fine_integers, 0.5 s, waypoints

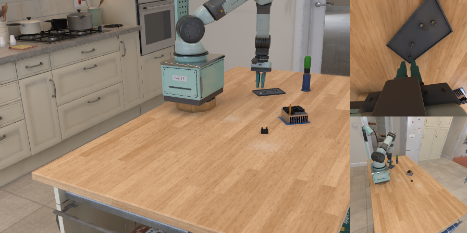R 215 301 52, 2 -14 -99, 99 14 0, 14. Camera 955 -1665 642, -51 79 -34, 85 53 -4
21493,30131,5198,19925,22898,-1426,1445

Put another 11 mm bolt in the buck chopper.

22049,29130,2109,20332,22545,-1457,1445
